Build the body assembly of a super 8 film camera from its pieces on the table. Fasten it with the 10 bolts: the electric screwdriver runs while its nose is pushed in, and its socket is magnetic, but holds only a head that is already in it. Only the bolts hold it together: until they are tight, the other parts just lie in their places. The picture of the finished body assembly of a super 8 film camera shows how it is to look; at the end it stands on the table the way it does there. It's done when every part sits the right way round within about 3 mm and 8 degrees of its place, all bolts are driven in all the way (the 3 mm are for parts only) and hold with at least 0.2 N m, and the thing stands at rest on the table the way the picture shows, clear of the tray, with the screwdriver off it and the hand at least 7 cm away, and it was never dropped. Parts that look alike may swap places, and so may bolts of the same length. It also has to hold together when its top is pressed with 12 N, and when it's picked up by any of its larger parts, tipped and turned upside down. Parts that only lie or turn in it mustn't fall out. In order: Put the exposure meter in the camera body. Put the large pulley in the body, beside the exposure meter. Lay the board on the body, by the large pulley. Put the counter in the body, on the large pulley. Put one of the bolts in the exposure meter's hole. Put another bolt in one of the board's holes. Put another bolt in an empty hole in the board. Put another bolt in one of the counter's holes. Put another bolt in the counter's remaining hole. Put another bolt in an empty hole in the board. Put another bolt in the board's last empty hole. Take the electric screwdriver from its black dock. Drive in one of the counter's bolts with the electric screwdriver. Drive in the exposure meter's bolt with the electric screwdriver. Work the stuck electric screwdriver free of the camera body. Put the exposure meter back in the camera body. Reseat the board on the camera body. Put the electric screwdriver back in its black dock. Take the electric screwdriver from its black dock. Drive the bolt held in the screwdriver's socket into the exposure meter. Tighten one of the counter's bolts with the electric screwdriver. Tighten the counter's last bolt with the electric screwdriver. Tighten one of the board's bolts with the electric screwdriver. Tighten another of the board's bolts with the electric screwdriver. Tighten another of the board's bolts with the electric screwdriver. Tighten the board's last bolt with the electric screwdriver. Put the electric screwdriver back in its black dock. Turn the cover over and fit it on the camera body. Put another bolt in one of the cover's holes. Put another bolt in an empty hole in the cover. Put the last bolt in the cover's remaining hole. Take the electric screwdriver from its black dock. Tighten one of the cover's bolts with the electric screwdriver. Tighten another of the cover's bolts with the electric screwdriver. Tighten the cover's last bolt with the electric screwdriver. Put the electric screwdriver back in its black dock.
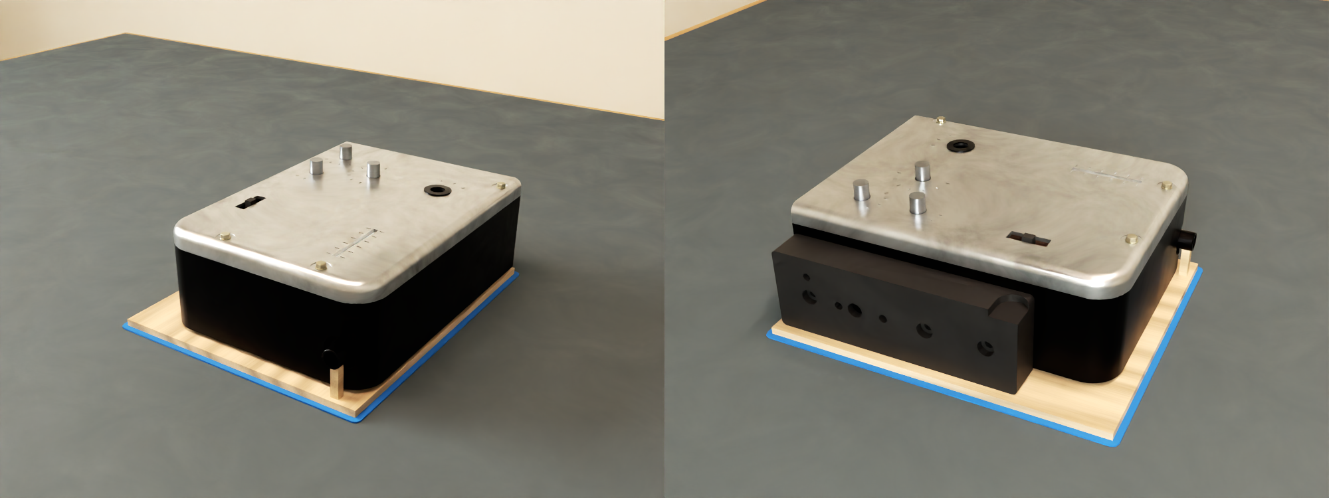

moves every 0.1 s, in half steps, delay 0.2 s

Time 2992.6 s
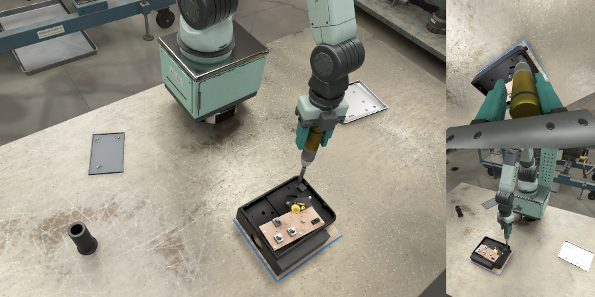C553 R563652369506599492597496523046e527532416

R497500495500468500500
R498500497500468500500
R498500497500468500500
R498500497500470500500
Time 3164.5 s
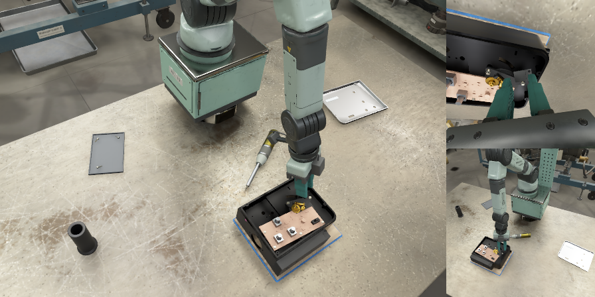C553 R567686357525595482555501584026e529554386

hold
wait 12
R500504500
R502508499
R503510498499500498500
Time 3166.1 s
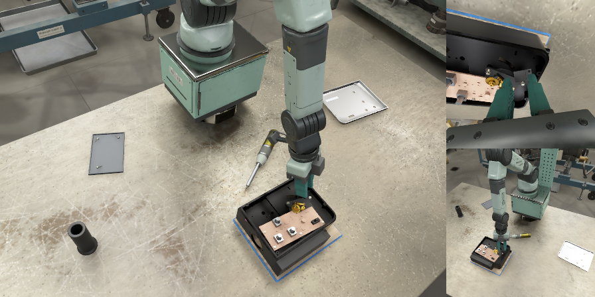C553 R567686357525595482555501584026e529554386

R503512498
R503512498
R503512498
R503508498
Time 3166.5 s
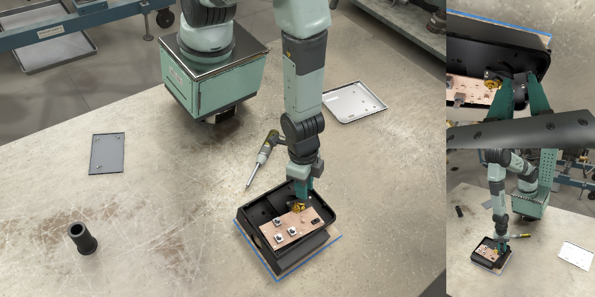C553 R568688357526595482555501584026e529556384

R502504499
R500502500
hold
hold
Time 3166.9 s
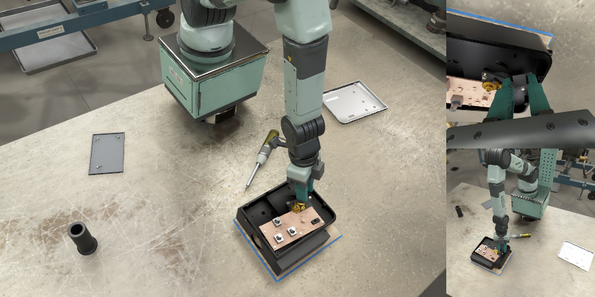C553 R568690356526595482555501584026e530558383

R500500500500500500474
hold
hold
hold
hold
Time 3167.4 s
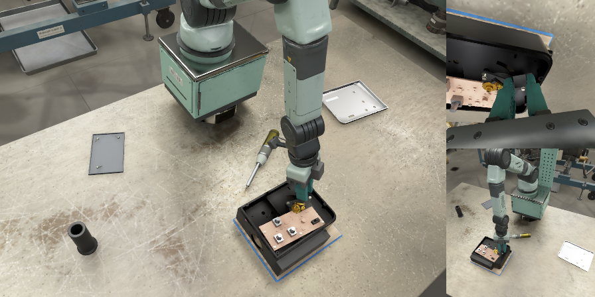C553 R568690356526595482555501584019e530558383

hold
hold
hold
hold
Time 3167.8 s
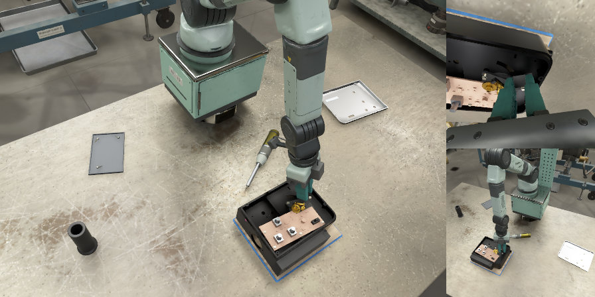C553 R568690356526595482555501584018e530558383

hold
hold
hold
hold
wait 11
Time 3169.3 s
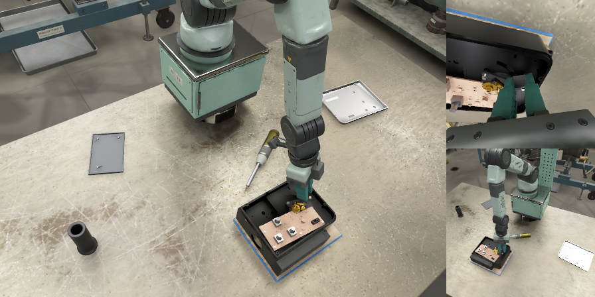C553 R568690356526595482555501584018e530558383

hold
hold
hold
hold
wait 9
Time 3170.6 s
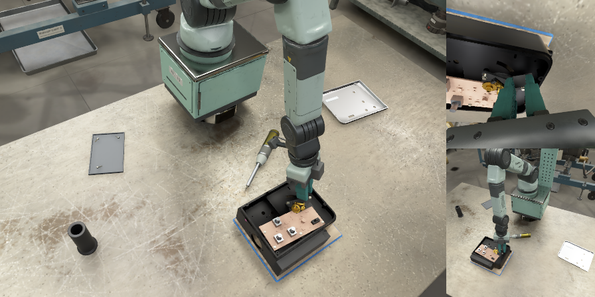C553 R568690356526595482555501584018e530558383

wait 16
R500498500
R500496500
R498494501
R498492501
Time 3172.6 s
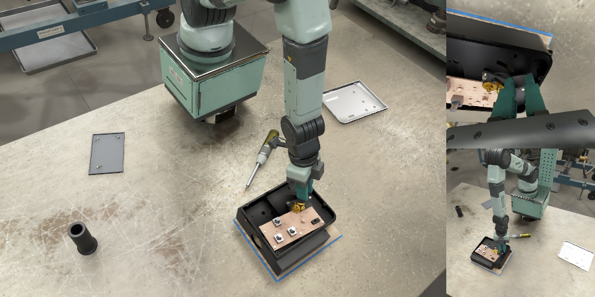C553 R568690356526595482555501584018e530558383

R498488501
R498486501
R500488500
R501488502
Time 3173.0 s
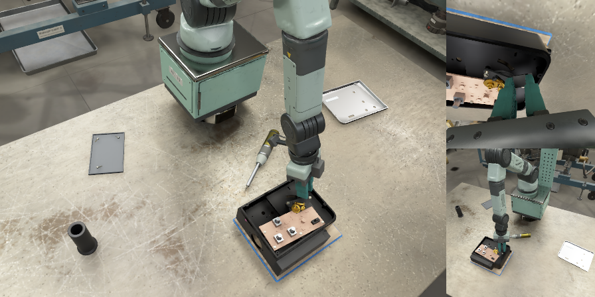C553 R568688357526595481555501584018e530556384

R499482503501500502500
R498478504505504504500
R494480506516512511500
R492484510527520521500e533492527
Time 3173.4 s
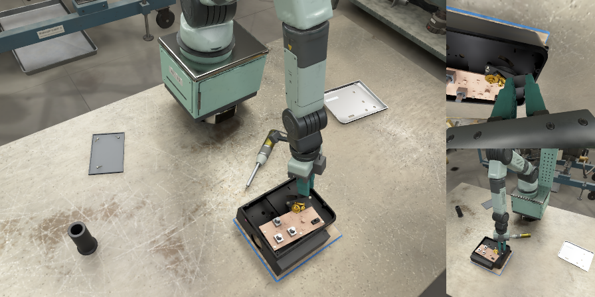C553 R568684357525595483556501583018e529552388

R489490516539528532500
R485496521546534540500
R486504523544534544500
R487512520538532542500
